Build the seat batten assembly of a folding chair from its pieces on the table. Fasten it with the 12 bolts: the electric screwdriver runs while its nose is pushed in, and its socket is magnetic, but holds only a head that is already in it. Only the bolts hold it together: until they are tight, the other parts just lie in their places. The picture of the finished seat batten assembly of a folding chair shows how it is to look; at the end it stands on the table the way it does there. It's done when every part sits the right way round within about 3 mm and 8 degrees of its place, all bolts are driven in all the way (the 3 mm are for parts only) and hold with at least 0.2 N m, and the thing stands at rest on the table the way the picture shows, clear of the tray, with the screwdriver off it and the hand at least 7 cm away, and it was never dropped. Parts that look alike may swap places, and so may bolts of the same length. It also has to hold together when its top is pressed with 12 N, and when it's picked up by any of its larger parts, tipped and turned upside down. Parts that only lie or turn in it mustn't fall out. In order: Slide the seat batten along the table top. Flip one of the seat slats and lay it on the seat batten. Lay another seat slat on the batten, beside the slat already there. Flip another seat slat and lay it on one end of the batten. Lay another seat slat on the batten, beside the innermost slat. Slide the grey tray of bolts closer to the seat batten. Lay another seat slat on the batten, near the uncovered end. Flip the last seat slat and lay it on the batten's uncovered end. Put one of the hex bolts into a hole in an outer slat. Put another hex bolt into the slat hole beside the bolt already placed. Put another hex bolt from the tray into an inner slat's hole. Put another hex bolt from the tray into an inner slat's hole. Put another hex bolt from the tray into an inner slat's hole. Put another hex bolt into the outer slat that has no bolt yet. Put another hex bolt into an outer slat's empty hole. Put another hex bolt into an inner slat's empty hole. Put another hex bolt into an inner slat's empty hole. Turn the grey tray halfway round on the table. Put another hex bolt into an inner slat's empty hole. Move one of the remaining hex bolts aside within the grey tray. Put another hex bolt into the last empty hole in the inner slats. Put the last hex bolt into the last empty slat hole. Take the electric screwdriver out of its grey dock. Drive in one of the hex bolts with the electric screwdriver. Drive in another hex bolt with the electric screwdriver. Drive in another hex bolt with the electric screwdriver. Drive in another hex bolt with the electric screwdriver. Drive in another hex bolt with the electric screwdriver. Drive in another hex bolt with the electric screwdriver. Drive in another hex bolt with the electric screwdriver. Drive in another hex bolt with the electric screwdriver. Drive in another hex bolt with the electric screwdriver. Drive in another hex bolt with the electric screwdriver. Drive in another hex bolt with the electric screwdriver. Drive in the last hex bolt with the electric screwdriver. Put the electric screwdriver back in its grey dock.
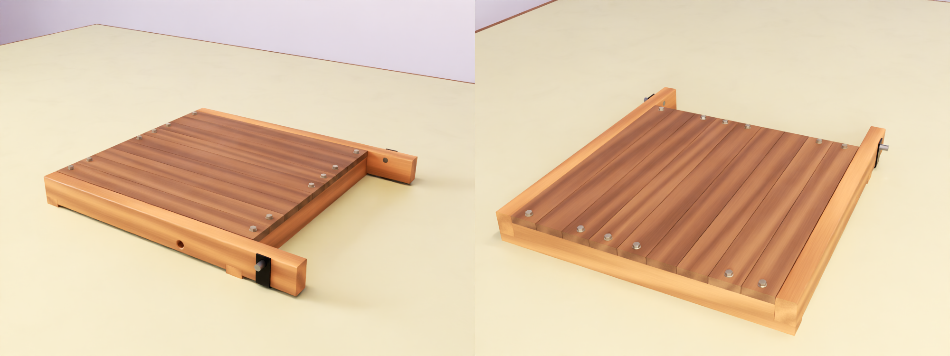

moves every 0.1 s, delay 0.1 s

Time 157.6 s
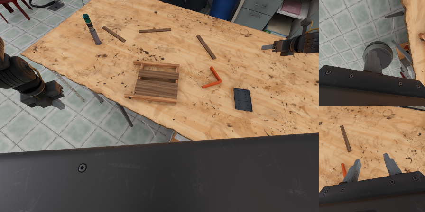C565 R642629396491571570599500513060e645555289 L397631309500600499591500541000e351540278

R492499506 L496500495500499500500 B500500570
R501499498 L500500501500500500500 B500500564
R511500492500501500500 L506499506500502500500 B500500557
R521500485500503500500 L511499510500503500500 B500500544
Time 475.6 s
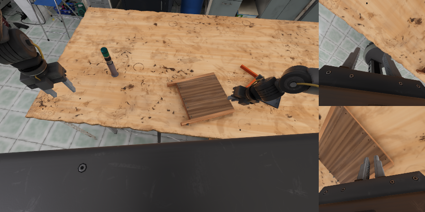C565 R600662338490592538593522471013e649562278 L406617319500600500595500532060e356535288

R554509518515513485505
R553511517515513484500
R552514514514513484508
R551514514513512485500e494516505
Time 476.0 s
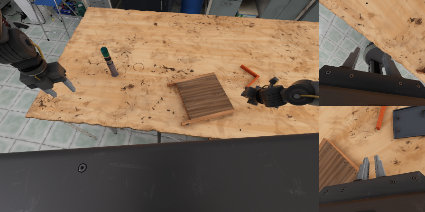C565 R622666345517581556590510458021e650566275 L406617319500600500595500532060e356535288

R548513514513511486506
R540513512511510488500
R529514508508507491500
R517512506506505494500
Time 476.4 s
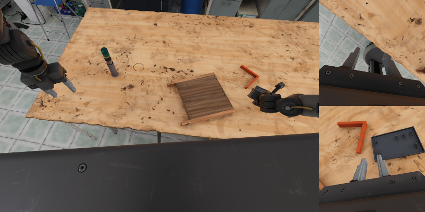C565 R640671349538568563585502447027e647572277 L406618319500600500595500532060e356536288

R508509503
R501506501501501499500
R500502501500500499504
hold
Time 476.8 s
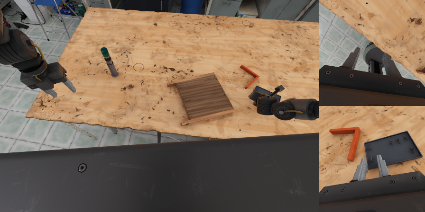C565 R645675350545562564582500443027e645576279 L406618319500600500595500532060e356535288

R499500500
R499500500500500500497
hold
hold
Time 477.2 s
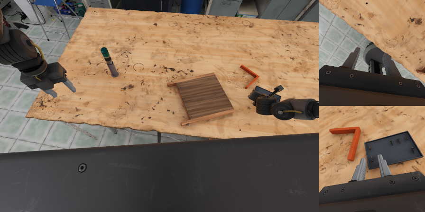C565 R645675351545562564582500443031e645577279 L406618319500600500595500532060e356535288

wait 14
R500500500500500500482
R501500501
R502501503
R503501504
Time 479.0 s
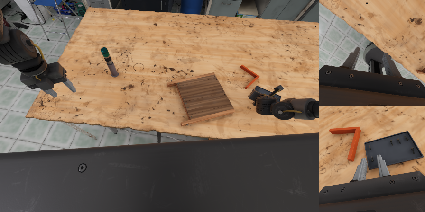C565 R645675351545562564582500443012e645577280 L406618319500600500595500532060e356535288

R503501505
R502501504501499501500
R501502504
R501503502
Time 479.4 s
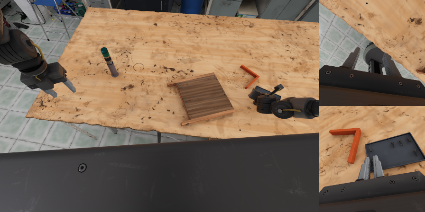C565 R646676353544562565582501443010e644577280 L406618319500600500595500532060e356535288

R500504501
R500505500
R500505500
R500505500
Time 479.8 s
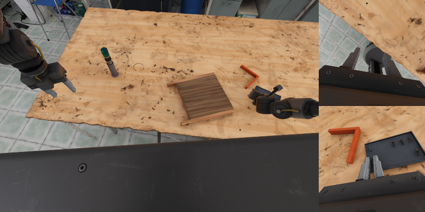C565 R646678353544562565583501444010e643579281 L406618319500600500595500532060e356535288

R500505500
R500500500
hold
hold
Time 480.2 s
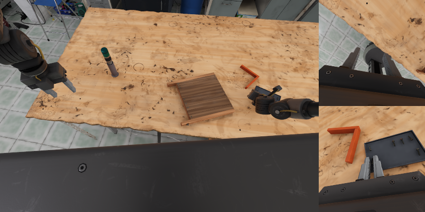C565 R646678354544562565583501444010e643579281 L406618319500600500595500532060e357535289

hold
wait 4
R501500499500497499500
R502500499500494499500
R502500499499492500500
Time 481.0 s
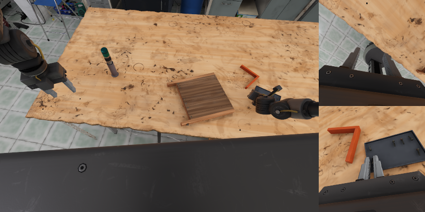C565 R646678353543561566584500446010e644579280 L406618319500600500595500532060e357535288

R502500499499492500500
R502500499500494500500
hold
R500501500
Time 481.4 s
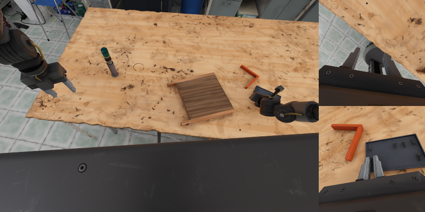C565 R647678353536562570589500454010e644578279 L406617319500600500595500532060e356535288

R500502500
hold
hold
R500500500500500500490
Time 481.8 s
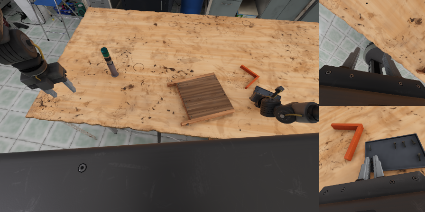C565 R647679353536562570589500454010e644578279 L406618319500600500595500532060e357535288

hold
hold
hold
hold
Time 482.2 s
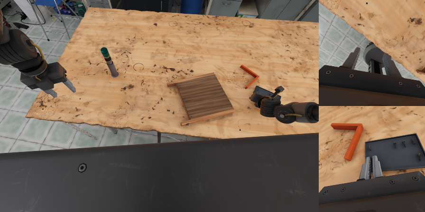C565 R647679353536562570589500454006e644578279 L406618319500600500595500532060e357535288

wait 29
R500499500
R499496500
R497491501499501501500
R492486504498503505500
R485482508497505510500
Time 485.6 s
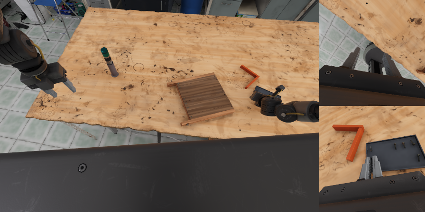C565 R646676353536563569588501453006e645577279 L406618319500600500595500532060e356535288

R474478513495507515500
R465477517493509519500
R459478521491510523500
R455481524490512525500e490488526
